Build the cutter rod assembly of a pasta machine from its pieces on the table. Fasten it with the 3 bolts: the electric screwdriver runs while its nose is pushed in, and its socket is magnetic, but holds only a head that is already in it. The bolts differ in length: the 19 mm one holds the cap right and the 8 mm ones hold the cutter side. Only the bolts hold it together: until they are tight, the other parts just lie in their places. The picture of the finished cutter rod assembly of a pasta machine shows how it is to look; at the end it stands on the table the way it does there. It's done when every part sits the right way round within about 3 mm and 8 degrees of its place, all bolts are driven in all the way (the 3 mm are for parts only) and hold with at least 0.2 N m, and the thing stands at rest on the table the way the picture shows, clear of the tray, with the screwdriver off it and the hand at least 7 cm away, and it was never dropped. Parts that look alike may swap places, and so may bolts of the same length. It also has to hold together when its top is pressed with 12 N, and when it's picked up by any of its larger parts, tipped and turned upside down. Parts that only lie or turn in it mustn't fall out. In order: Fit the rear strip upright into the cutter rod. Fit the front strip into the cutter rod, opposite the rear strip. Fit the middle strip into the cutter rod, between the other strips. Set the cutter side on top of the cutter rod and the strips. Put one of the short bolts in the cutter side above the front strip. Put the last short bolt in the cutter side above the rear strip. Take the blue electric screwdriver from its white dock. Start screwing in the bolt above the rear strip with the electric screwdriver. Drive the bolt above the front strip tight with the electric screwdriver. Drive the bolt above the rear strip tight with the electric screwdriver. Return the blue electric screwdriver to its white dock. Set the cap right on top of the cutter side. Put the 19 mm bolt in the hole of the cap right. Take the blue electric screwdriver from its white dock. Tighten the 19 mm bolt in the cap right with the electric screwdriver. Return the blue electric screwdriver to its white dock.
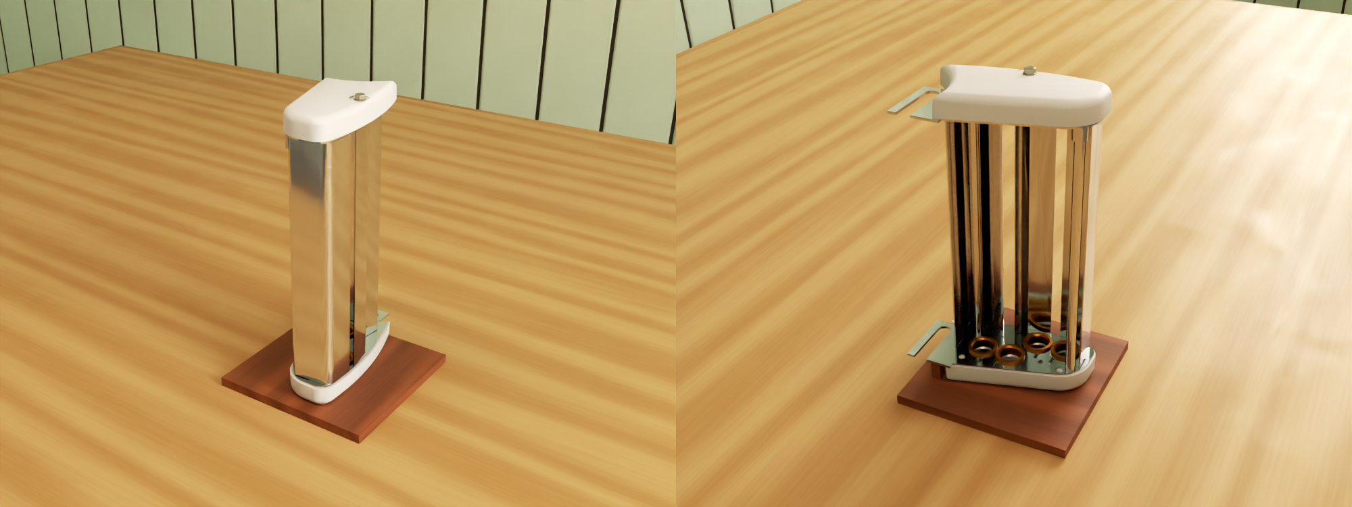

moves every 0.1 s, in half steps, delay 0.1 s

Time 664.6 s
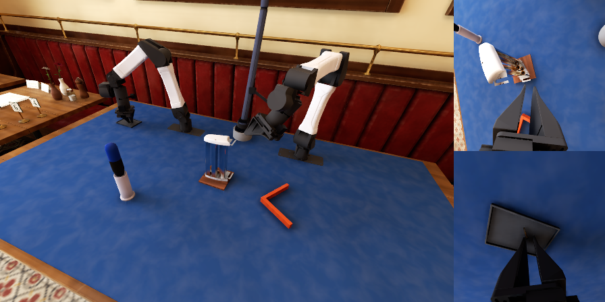C535 R368635513495600493599506516015 L520593413448585510571536560015

hold
R503502496498500498497
hold
R503502496498502498497
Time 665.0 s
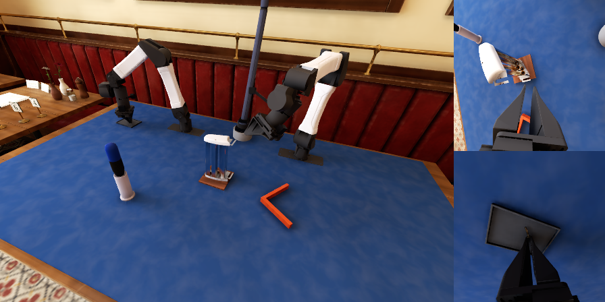C535 R368635513496600493599505516006 L520593413448585510571536560015

hold
hold
R502502498498500500505
hold
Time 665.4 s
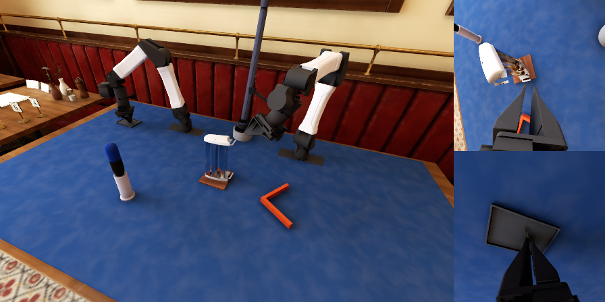C535 R368635513495600493599506516005 L520593413448585510571536560015

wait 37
R503502496
R504486493500498500500
R502466488504496501500
R508442471511490504500
